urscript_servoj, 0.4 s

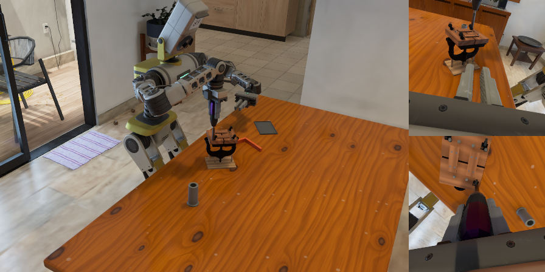R joints 103 46 -77 116 -72 106 9, 362 -163 274, 1 1 -100, 90 -44 0, 33. L joints 9 68 -23 116 -36 58 -86, 337 150 178, 0 -98 -18, -100 1 -2, 12. Torso joints 350. Base. Camera 1055 -1539 993, -42 78 -47, 87 49 3
servoj([1.7936, 0.8060, -1.3395, 2.0198, -1.2536, 1.8425, 0.1596]) # right
rq_move(180) # right
servoj([0.1547, 1.1916, -0.3970, 2.0317, -0.6286, 1.0041, -1.5087]) # left
rq_move(227) # left
set_torso([0.350])
set_base([0.000, 0.000, 0.0000])

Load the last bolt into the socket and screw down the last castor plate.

servoj([1.8048, 0.8162, -1.3640, 2.0249, -1.2496, 1.8234, 0.1528]) # right
rq_move(204) # right
servoj([0.1574, 1.1912, -0.3978, 2.0317, -0.6293, 1.0039, -1.5058]) # left
set_base([0.000, 0.000, -0.0001])
